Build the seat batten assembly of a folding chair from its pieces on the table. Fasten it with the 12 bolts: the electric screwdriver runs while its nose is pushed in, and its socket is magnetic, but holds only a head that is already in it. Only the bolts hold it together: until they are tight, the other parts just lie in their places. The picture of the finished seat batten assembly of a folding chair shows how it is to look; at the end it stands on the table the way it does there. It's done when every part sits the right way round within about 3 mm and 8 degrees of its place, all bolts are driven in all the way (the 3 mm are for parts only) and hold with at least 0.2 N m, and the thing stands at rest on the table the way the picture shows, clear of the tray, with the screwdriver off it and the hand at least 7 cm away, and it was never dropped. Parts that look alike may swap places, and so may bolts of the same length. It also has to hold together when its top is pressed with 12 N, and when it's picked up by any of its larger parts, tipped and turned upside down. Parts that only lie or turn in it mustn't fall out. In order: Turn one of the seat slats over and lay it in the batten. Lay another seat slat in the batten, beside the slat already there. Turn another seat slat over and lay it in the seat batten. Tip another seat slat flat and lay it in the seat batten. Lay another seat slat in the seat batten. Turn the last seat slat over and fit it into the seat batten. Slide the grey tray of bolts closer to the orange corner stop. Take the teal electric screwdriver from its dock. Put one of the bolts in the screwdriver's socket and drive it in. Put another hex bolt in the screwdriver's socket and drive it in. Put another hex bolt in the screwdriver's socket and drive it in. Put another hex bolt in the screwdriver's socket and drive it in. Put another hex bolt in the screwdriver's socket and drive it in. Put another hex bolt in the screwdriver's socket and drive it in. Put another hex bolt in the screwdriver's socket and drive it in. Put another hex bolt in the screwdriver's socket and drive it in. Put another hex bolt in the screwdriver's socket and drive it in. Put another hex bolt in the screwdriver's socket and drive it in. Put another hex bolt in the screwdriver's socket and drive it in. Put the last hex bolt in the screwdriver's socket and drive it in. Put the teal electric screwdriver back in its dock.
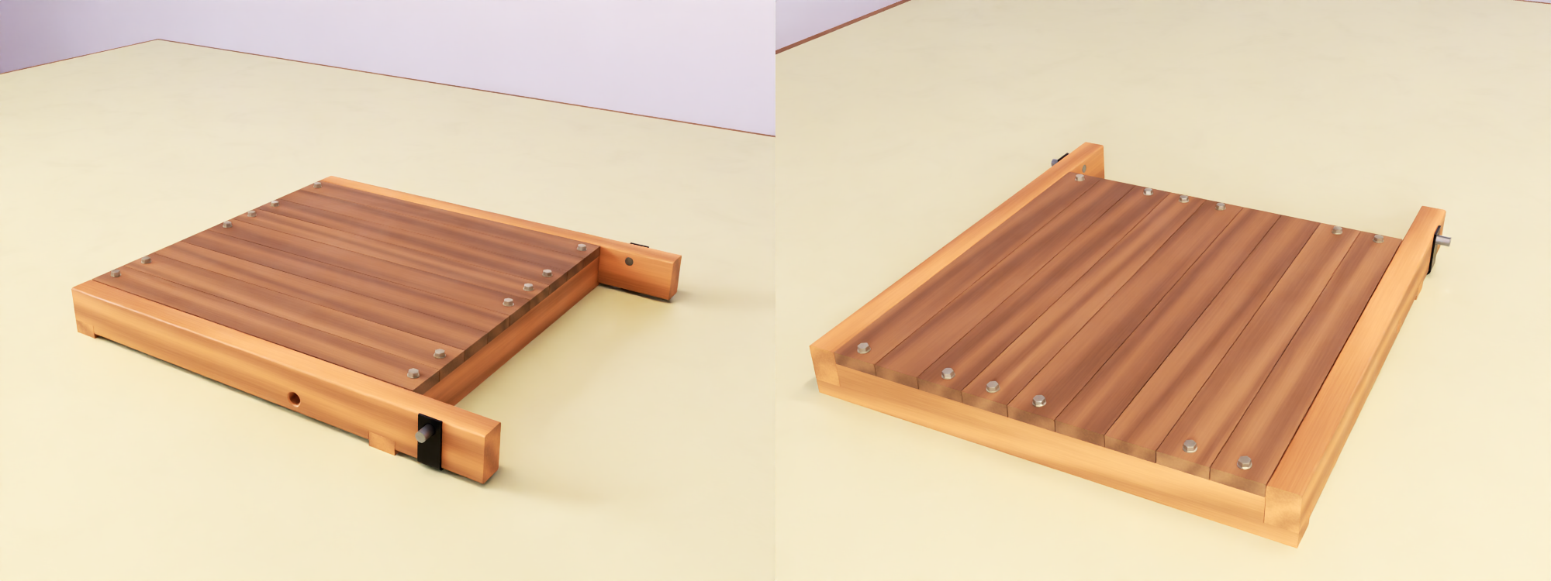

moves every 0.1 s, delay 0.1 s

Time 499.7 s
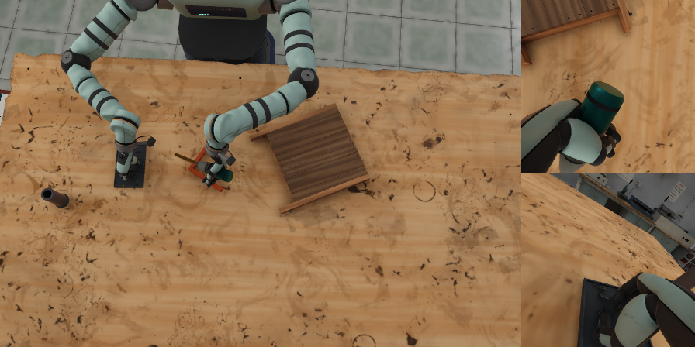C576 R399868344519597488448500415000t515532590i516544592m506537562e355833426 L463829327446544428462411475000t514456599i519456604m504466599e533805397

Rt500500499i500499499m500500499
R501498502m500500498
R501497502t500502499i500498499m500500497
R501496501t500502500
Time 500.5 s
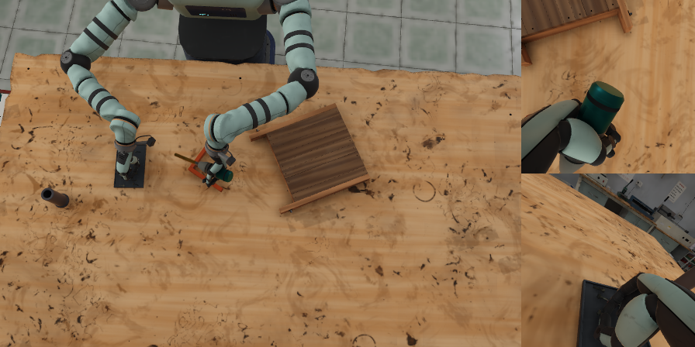C576 R399867344519597488448500415000t514532590i516543591m506537559e355832426 L463829327446544428462411475000t514456599i519456604m504466599e533805397

hold
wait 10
Rt501501499
hold
hold
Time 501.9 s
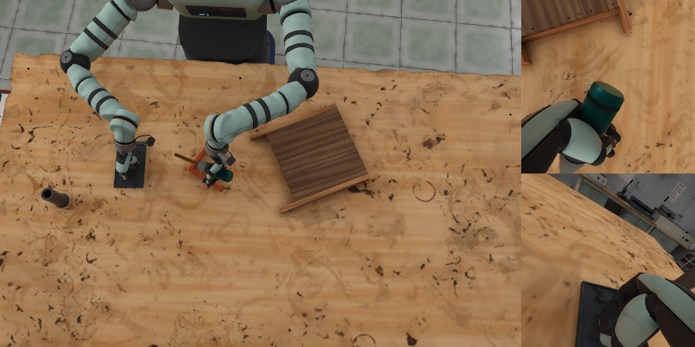C576 R399867344519597488448500415000t515532590i516543591m506537559e355832426 L463829327446544428462411475000t514456599i519456604m504466599e533805397

hold
hold
R501496501
R501495501
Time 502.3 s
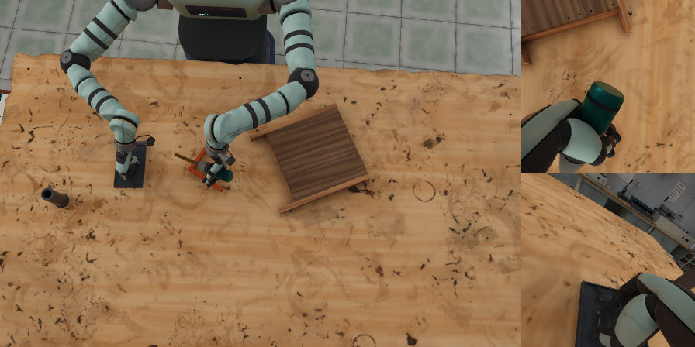C576 R399867344519597488448500415000t515532590i516543591m506537559e355832426 L463829327446544428462411475000t514456599i519456604m504466599e533805397

R501491502
R501486502
R502481503500500499500
R504477504499499497500
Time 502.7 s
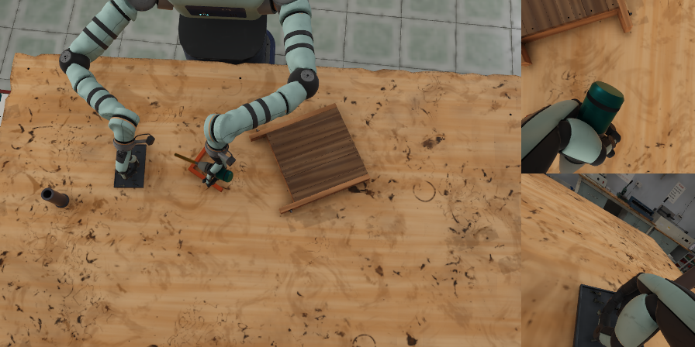C576 R399863344520597488448500415000t515532590i516543591m506537559e355830426 L463829327446544428462411475000t514456599i519456604m504466599e533805397

R507476507498499493500
R511477510498498489500
R514480513497497487500
R517483515496497484500
